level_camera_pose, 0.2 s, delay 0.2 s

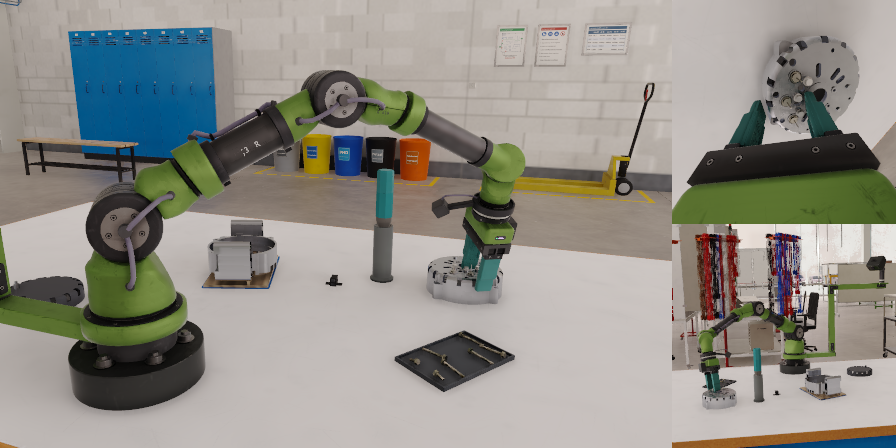R 260 330 884, -4 96 27, -16 -28 95, 56. Camera 383, 0 26 97, 100 -1 0
R565582471496596527484472595056

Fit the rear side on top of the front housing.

R565583471495596527484473595043
